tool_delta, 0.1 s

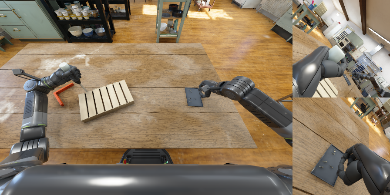R 327 488 328, 0 100 0, 1 0 100, 0, tips 19 42 106, 20 52 107, 7 45 63, -10 43 56, -22 41 51. L -328 339 349, 96 -8 -26, -24 15 -96, 0, tips 35 -63 103, 20 -36 70, 6 -35 70, -9 -31 65, -21 -29 64. Base. Head 0 53. Camera 1322, 0 85 53, 100 0 0

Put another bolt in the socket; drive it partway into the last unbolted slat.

Rt500505496i501496498m500500500r500500500l501500501 L499500500500499500500t499498499i502491486m500488489r498487488l500489482
